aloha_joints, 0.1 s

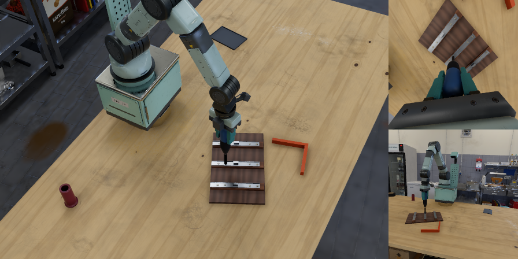R joints 15 33 8 119 -9 29 100, 410 -94 178, 0 0 -100, 98 -17 0, 36. Camera 917 -1001 1465, -37 53 -77, 86 51 -6
[0.265, 0.573, 0.137, 2.076, -0.163, 0.508, 1.739, 0.38]

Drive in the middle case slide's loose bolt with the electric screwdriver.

[0.262, 0.579, 0.133, 2.079, -0.162, 0.496, 1.737, 0.28]
